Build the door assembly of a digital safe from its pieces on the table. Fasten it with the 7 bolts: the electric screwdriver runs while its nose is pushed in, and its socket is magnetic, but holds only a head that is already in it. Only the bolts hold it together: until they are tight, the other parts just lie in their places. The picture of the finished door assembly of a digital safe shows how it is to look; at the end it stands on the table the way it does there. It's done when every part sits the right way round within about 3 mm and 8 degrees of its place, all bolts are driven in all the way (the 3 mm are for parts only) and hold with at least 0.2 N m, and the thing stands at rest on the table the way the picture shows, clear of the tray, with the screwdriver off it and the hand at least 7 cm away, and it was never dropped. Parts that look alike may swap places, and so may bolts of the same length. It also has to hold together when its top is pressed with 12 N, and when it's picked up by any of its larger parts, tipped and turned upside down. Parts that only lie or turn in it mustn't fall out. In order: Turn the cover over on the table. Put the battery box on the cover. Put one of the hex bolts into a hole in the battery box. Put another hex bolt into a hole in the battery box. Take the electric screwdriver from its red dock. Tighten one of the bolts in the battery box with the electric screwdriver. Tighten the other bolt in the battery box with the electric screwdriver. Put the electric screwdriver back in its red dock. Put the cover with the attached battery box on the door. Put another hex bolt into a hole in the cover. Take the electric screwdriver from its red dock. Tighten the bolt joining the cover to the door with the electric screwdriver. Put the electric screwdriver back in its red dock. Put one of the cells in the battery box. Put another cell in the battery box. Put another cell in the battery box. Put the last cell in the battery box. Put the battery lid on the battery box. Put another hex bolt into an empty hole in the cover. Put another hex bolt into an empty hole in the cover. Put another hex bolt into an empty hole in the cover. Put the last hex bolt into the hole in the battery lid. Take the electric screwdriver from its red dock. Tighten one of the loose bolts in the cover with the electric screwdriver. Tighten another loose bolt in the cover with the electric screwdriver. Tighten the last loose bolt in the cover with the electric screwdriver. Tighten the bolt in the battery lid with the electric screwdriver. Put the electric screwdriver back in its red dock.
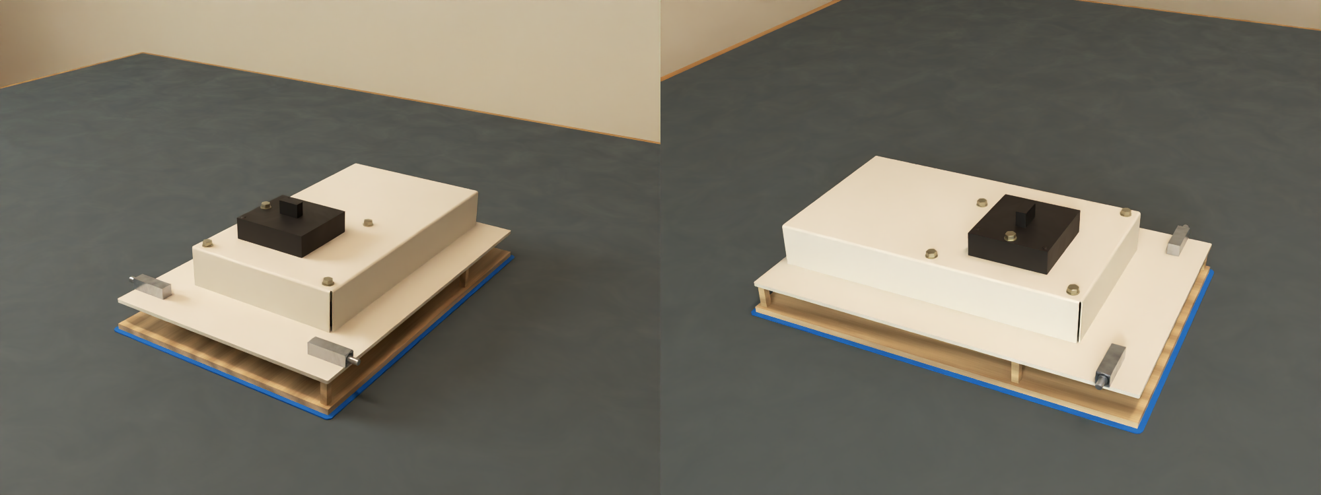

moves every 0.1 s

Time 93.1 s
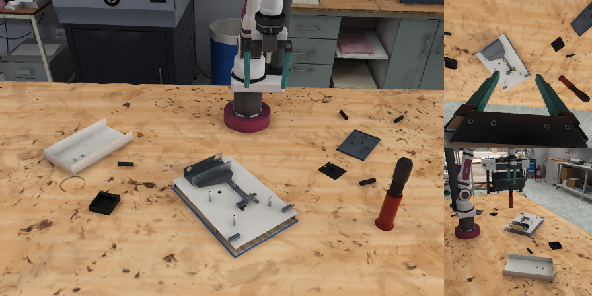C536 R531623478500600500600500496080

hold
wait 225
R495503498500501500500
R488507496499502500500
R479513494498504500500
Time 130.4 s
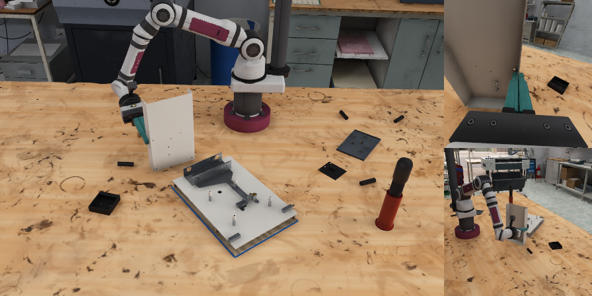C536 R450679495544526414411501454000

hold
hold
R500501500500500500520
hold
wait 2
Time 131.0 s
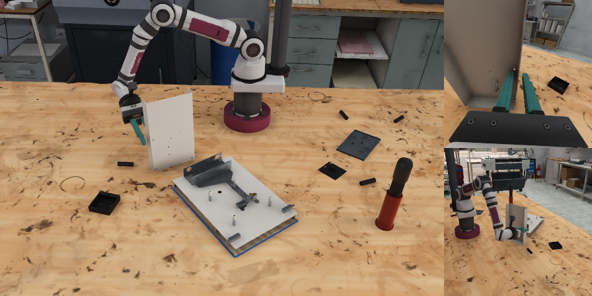C536 R450679495545526414411501454021

hold
hold
hold
hold
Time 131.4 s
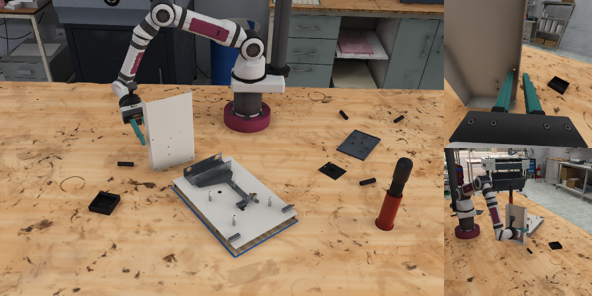C536 R450679495545526414411501454021

hold
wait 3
R500498500501500501500
R500494501504500502500
R500489502507500504500
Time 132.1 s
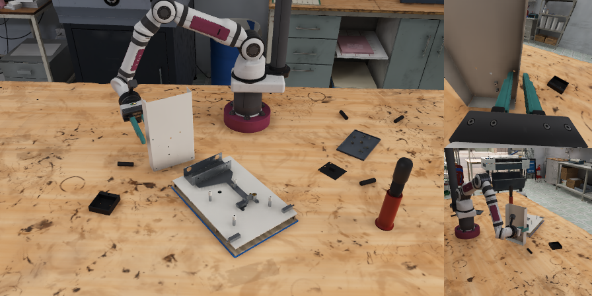C536 R450677495544530415411501454021

R499483503510500506500
R498479503513499507500
R498476503515499508500
R498475503516499509500
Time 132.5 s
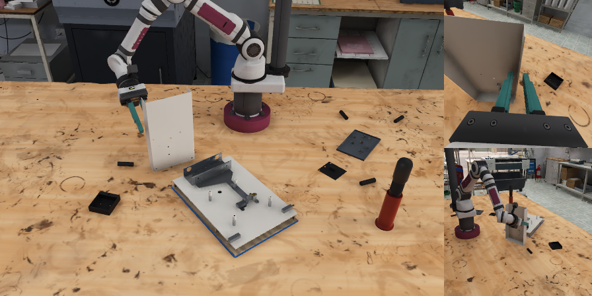C536 R449669497540548422411500454021

R498475503516499508500
R498477503516499508500
R499482502516500509500
R500487501516500509500
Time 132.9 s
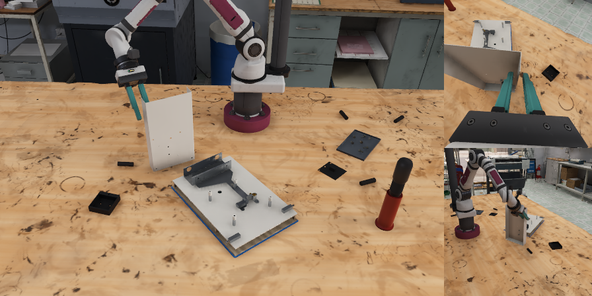C536 R449659498531573439411500454021

R500490501516500508500
R499491500517500508500
R500491500517499508500
R500491500516499509500
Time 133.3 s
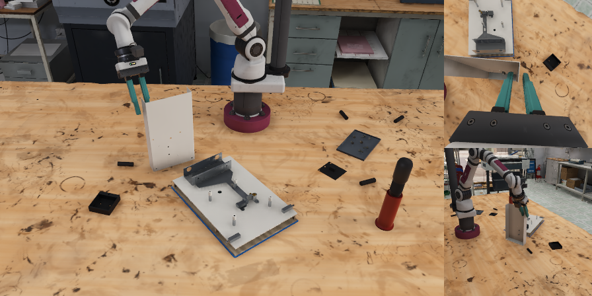C536 R448654499522589460411501454021

R500491500516500509500
R500490500516500509500
R500489500516500508500
R500490501516500508500
